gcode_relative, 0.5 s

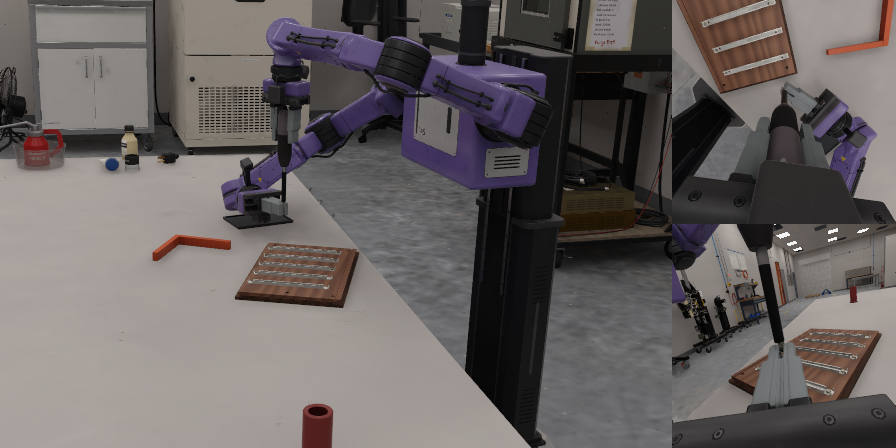R 458 -94 91, -17 98 9, 98 17 0, 3. L 455 -86 259, 0 0 -100, 57 -82 0, 32. Base. Camera 1130 1771 667, -38 -88 -29, -92 39 4

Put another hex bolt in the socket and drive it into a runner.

T1 G91 G1 X0.6 Y-1.9 Z0.3 A-6.7 B-1.0 C0.0 S5.5
T2 G91 G1 X0.3 Y0.3 Z-5.2 A0.0 B0.0 C0.0 S21.9
